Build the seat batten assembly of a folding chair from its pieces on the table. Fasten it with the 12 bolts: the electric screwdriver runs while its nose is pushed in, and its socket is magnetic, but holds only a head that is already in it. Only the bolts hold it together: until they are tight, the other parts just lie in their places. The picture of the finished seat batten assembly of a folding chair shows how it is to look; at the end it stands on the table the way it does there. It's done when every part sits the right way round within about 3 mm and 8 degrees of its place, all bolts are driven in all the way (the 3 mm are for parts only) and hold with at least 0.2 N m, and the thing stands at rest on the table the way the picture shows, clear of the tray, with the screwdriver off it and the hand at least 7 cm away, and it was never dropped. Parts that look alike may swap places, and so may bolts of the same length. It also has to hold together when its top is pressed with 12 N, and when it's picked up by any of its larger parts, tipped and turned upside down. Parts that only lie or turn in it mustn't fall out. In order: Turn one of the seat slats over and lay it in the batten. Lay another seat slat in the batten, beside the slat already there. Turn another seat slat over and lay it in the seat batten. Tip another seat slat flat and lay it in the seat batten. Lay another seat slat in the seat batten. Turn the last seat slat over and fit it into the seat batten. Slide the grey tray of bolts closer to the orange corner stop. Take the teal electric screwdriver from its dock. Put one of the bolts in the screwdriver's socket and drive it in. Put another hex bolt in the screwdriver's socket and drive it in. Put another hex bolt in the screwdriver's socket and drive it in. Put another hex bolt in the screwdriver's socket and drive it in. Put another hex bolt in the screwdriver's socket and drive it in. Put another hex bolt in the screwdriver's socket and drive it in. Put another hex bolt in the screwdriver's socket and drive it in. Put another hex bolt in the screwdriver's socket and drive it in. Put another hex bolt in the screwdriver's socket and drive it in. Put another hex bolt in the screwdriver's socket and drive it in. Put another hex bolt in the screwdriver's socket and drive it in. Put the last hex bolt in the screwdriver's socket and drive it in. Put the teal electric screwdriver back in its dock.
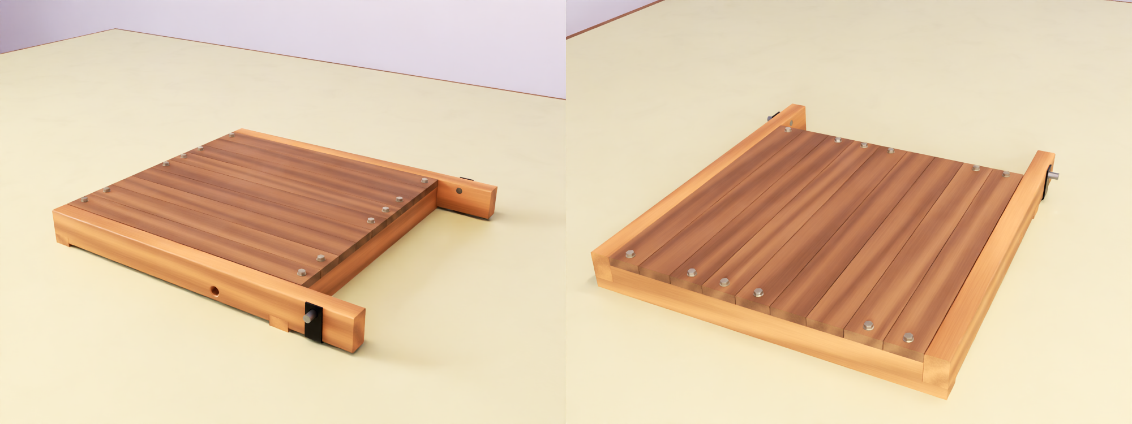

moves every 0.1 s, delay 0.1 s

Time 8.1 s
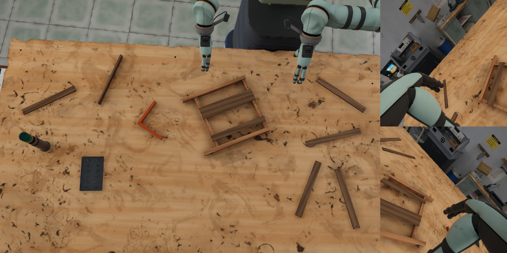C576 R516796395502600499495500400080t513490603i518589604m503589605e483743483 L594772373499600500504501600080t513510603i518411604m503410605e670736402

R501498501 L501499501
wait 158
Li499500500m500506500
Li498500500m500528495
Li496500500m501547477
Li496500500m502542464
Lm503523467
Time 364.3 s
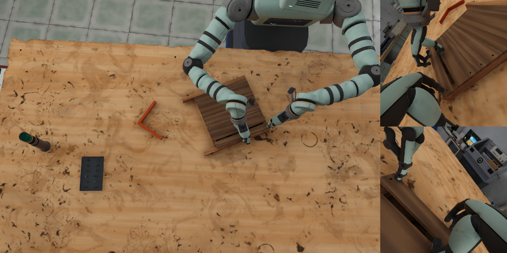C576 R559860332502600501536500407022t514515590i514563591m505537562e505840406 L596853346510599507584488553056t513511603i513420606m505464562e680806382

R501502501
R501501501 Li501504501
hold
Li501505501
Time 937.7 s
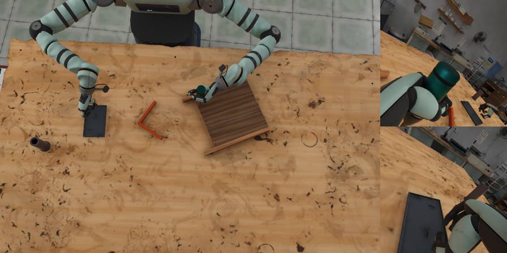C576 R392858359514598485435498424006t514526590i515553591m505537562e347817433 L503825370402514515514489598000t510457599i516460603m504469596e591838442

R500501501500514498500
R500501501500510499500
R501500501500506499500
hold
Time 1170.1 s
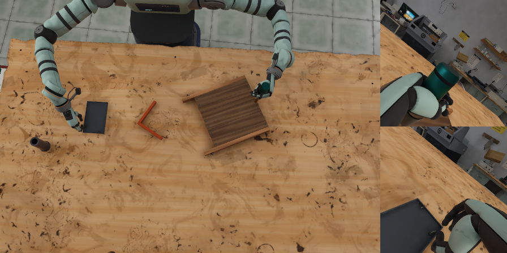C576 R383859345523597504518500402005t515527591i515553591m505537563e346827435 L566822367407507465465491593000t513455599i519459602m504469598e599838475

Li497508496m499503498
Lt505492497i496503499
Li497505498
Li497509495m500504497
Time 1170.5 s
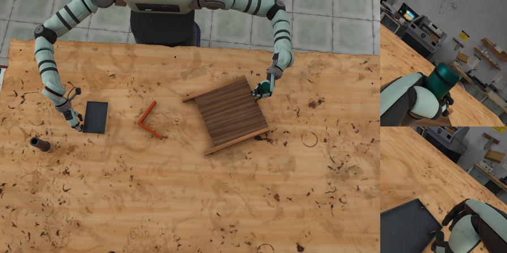C576 R383859345523597504518500402005t515527591i515553591m505537563e346827435 L566822367407507465465491593000t513455599i519459603m504469598e599838475

hold
Lt506491496m500503498
Li498510495m500502499
hold
hold
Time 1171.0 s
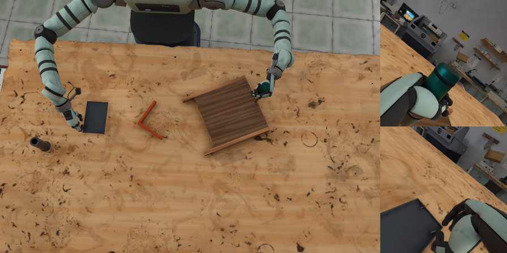C576 R383859345523597504518500402005t515527591i515553591m505537563e346827435 L566822367407507465465491593000t512455599i519460602m504470598e599838475

Li498508497
Li497507497
Li497506497
hold
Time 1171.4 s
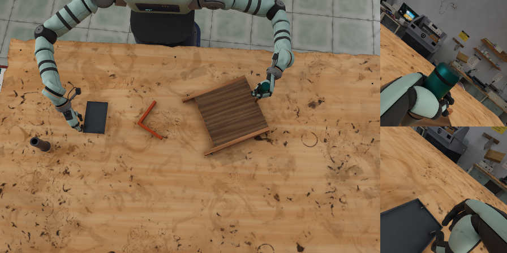C576 R383859345523597504518500402005t515527591i515553591m505537563e346827435 L566822367407507465465491593000t513455599i519459602m504469598e599838475

Li498510495
Li497509495
L499496501i498511494
L499494501t510490495i500514492m500501499
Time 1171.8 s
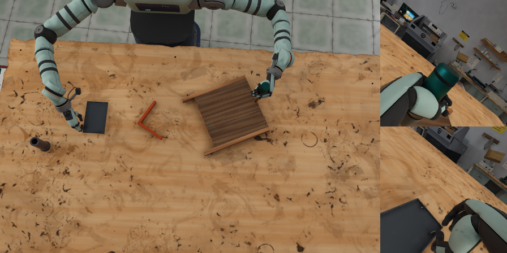C576 R383859345523597504518500402005t515527591i515553591m505537563e346827435 L566822367407507465465491593000t510456599i516460602m504470597e599838475

L500491502i499512493
L499488502i498509496
L499487501t507491496i498508496
L499488501i498507497
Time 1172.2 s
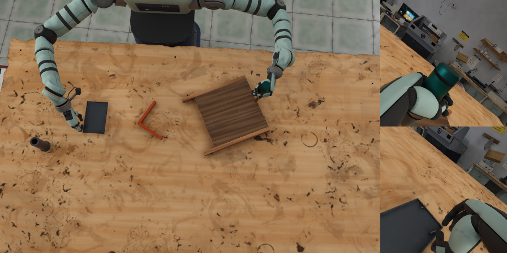C576 R383859345523597504518500402005t515527591i515553591m505537563e346827435 L566818367407507465465491593000t513455599i520460602m504469597e599836475

L499491501i497505498
L500494501i497504498
L500495501i497506497
Li497508496
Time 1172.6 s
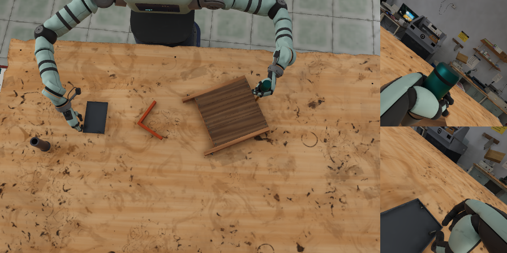C576 R383859345523597504518500402005t515527591i515553591m505537563e346827435 L566816367407507465464491593000t513455599i520459602m504469597e600834474

hold
L499498502
hold
hold
hold
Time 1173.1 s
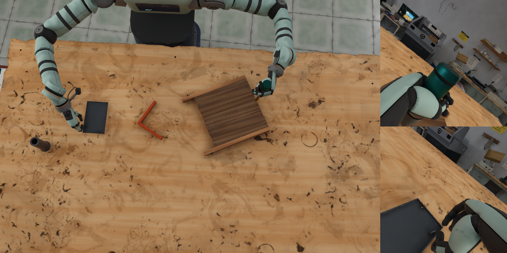C576 R383859345523597504518500402005t515527591i515553591m505537563e346827435 L566816367407507465464491593000t513455599i520459602m504469597e600834474

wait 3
Li497509496
hold
Li497508496
Li497507497m500502500
hold
hold
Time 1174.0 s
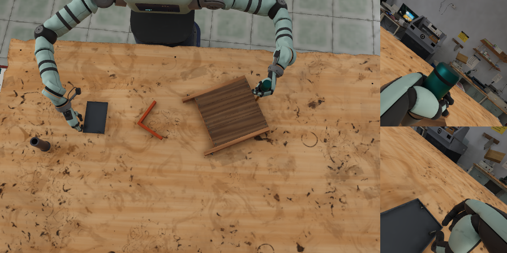C576 R383859345523597504518500402005t515527591i515553591m505537563e346827435 L566816367407507465464491593000t514455599i521460602m504469598e600834474

Lm499502498
hold
Li496508496m500503498
Lm500503498
Li497509495
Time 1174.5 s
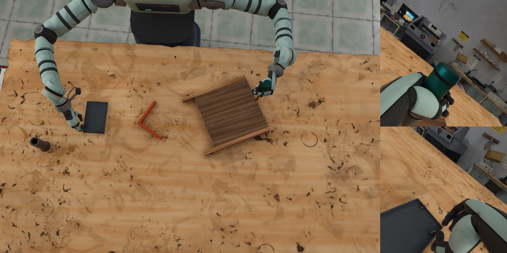C576 R383859345523597504518500402005t515527591i515553591m505537563e346827435 L566816367407507465464491593000t513455599i519459602m504469598e600834474

Li497511494m500502499
Li497509495
Lt504491496i496504498
Li497507497
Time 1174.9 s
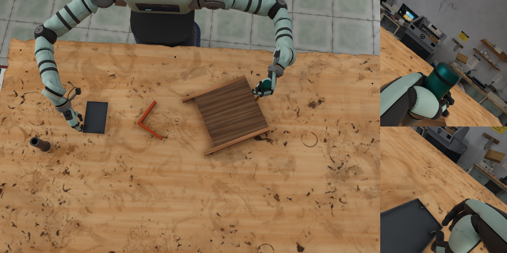C576 R383859345523597504518500402005t515527591i515553591m505537563e346827435 L566816367407507465464491593000t513455599i519460602m504469598e600834474

Lt506491496i497510495
hold
Li497507497
Li496505498
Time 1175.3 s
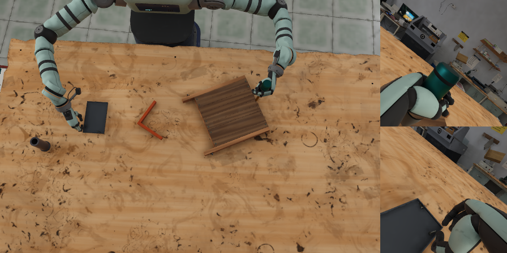C576 R383859345523597504518500402005t515527591i515553591m505537563e346827435 L566816367407507465464491593000t514456599i521461602m504469598e600834474

hold
Li496508496
Li497511495
Li498511494
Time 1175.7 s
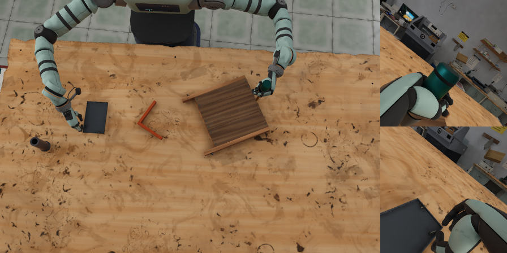C576 R383859345523597504518500402005t515527591i515553591m505537563e346827435 L566816367407507465464491593000t512456599i518459602m504469598e600834474

Li498511494
hold
hold
Li498509495
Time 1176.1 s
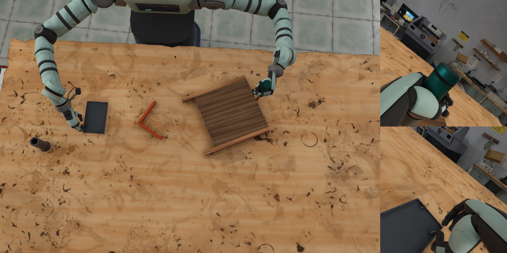C576 R383859345523597504518500402005t515527591i515553591m505537563e346827435 L566816367407507465464491593000t512456599i519460602m504469598e600834474

hold
L501497498502500500500i498510495
L503497493507500501500i499512493
L504499486512500503500t508490495i499511494
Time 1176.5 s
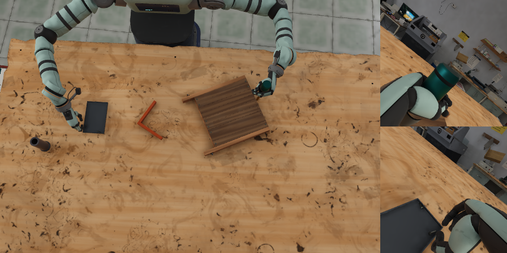C576 R383859345523597504518500402005t515527591i515553591m505537563e346827435 L566815366406507465465488593000t512456599i518460602m504470598e600832472

L505500481515500504500i498509495
L506501479517500505500i498508496
L507503479518499505500
L507505479518499505500
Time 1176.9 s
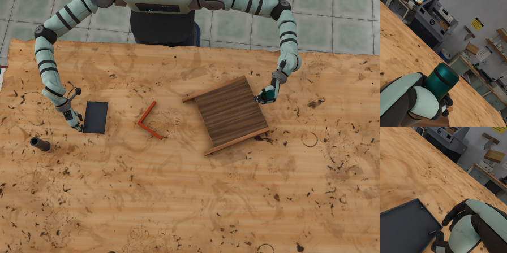C576 R383859345523597504518500402005t515527591i515553591m505537563e346827435 L569817357406508468468464587000t512456599i518460602m504469598e601821463

L508508479518499504500i498510495
L508510480518499504500
L508511482518499504500i498509496
L507510484515499503500t506491496i497507497
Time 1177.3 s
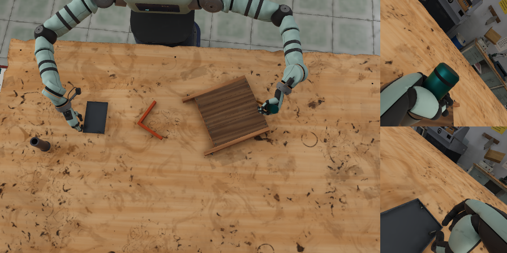C576 R383859345523597504518500402005t515527591i515553591m505537563e346827435 L572822347405508470472439574000t513456599i520461602m504469598e597816449

L504508487510499502500
L500506490505499501500i497509495
L499503494i499511494
L499501497
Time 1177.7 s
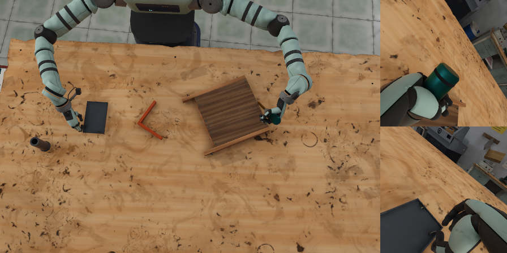C576 R383859345523597504518500402005t515527591i515553591m505537563e346827435 L574826341405509471474429565000t512456599i518460602m504469598e594817442

Li498509496
L499498502501500499500t507490495i498509495
hold
Li498508496
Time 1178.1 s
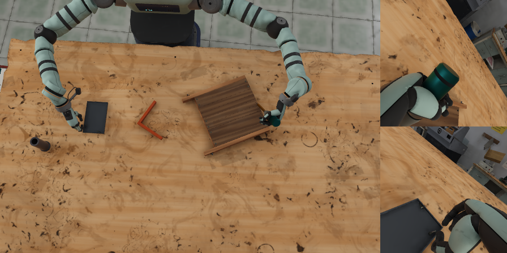C576 R383859345523597504518500402005t515527591i515553591m505537563e346827435 L574827340405509471473429565000t513456599i520461601m504469598e594817441

Lt505491496i497504498
hold
Li497507496
Li497509496
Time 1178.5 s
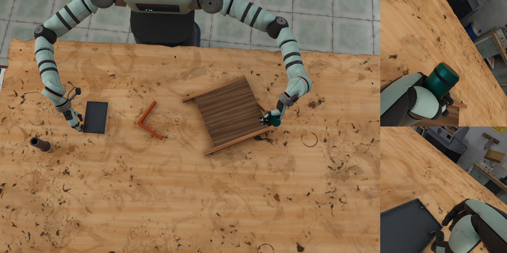C576 R383859345523597504518500402005t515527591i515553591m505537563e346827435 L574827340405509471473429565000t513455599i519460602m504469598e594817441

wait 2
Li498510495
hold
Li498509495
Li497507496
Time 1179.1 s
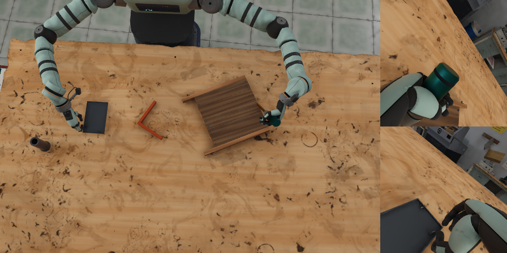C576 R383859345523597504518500402005t515527591i515553591m505537563e346827435 L574827340405509471473429565000t513456599i520460602m504469598e594817441

Li497507497m499503498
Li498508496
Lt508490495i499511494
Lt507490495i498510495
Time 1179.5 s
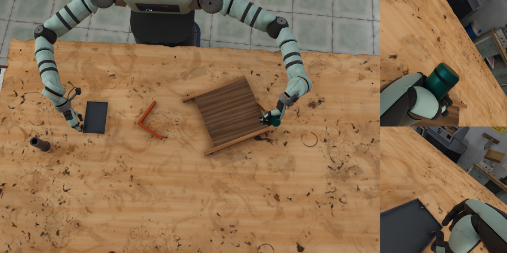C576 R383859345523597504518500402005t515527591i515553591m505537563e346827435 L574827340405509471473429565000t512456599i518460602m504469598e594817441

Li498508496
hold
Li498507497m500504498
Li498509495
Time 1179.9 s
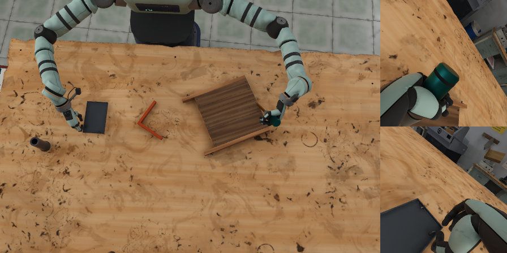C576 R383859345523597504518500402005t515527591i515553591m505537563e346827435 L574827340405509471473429565000t512456599i518460602m504470597e594817441

Li498508496m500503498
Li497505498
hold
Li498509496m500502499
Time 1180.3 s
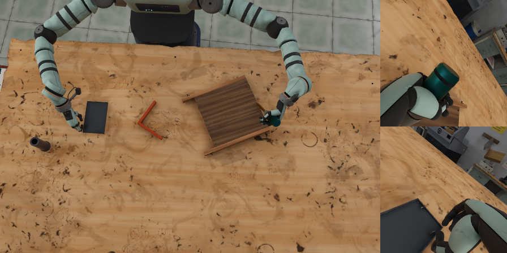C576 R383859345523597504518500402005t515527591i515553591m505537563e346827435 L574827340405509471473429565000t512456599i519460602m504470597e594817441

Li497508496
hold
Li498509495
Li500511494
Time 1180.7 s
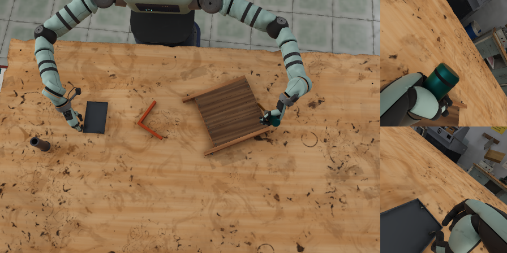C576 R383859345523597504518500402005t515527591i515553591m505537563e346827435 L574827340405509471473429565000t510456599i516460602m504470597e594817441

hold
Li498508496
hold
Li498506497
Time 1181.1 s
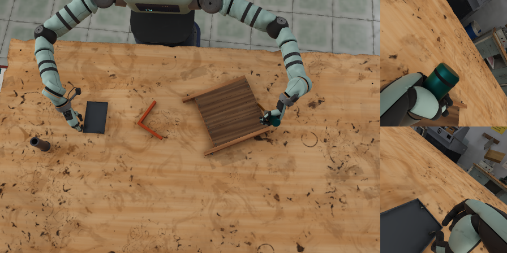C576 R383859345523597504518500402005t515527591i515553591m505537563e346827435 L574827340405509471473429565000t513456599i520461601m504470598e594817441

Li497502499
Li497504498
Lt505491496i497507497
Li497508496m499503498
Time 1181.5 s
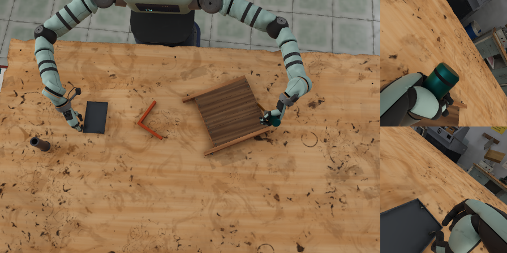C576 R383859345523597504518500402005t515527591i515553591m505537563e346827435 L574827340405509471473429565000t513455598i519460602m504469598e594817441

hold
Li498509496
Li498510496
Li498509496m500503498
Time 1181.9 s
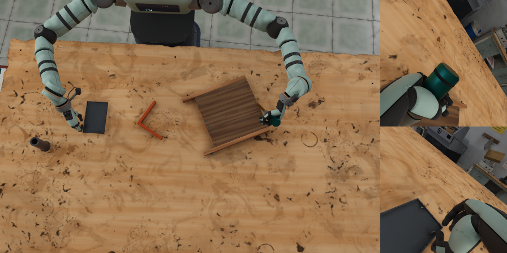C576 R383859345523597504518500402005t515527591i515553591m505537563e346827435 L574827340405509471473429565000t513456599i520460602m504469598e594817441

Li497506497
Li496504498
Li496505497
Li497509496
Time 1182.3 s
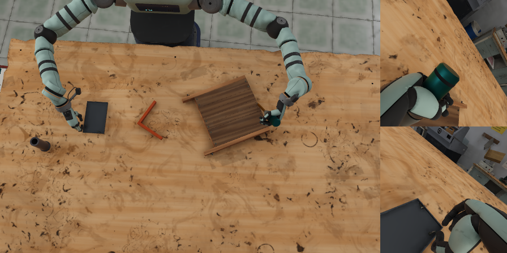C576 R383859345523597504518500402005t515527591i515553591m505537563e346827435 L574827340405509471473429565000t512455599i519459602m504470597e594817441

Li498510495
Li499511494m500502499
Lt509489495i500512494
Li500511495
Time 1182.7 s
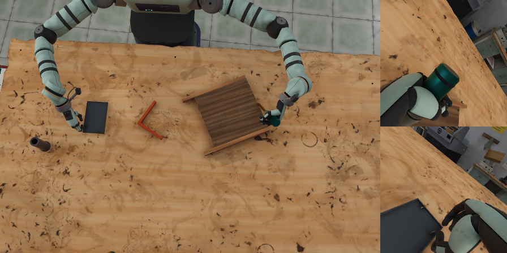C576 R383859345523597504518500402005t515527591i515553591m505537563e346827435 L574827340405509471473429565000t512456599i518461602m504470597e594817441

Li499508496
hold
Li499509495
hold
